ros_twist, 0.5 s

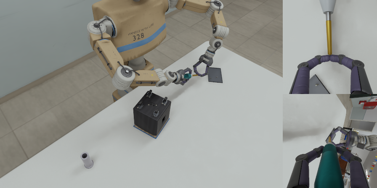R 379 106 131, 2 87 -50, -9 50 86, 25, tips 0 -22 146, 0 20 146. L 379 216 64, 0 -50 -87, -100 0 0, 0, tips 0 7 130, 0 -6 131. Base. Camera 875 -719 1038, -49 43 -76, 67 74 -2

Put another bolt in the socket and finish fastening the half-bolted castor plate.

right_twist: {linear: {x: -0.002, y: 0.001, z: 0.001}, angular: {x: 0.00, y: 0.11, z: -0.07}}
right_gripper: {position: 0.011}
right_thumb: {thumb_x: 0.000, thumb_y: 0.000, thumb_z: 0.000}
right_index: {index_x: 0.000, index_y: 0.000, index_z: 0.000}
left_twist: {linear: {x: 0.001, y: -0.001, z: 0.002}, angular: {x: 0.00, y: 0.00, z: 0.00}}
left_gripper: {position: 0.000}
left_thumb: {thumb_x: 0.000, thumb_y: 0.000, thumb_z: 0.000}
left_index: {index_x: 0.000, index_y: 0.000, index_z: 0.000}
cmd_vel: {linear: {x: 0.000, y: 0.000}, angular: {z: 0.000}}
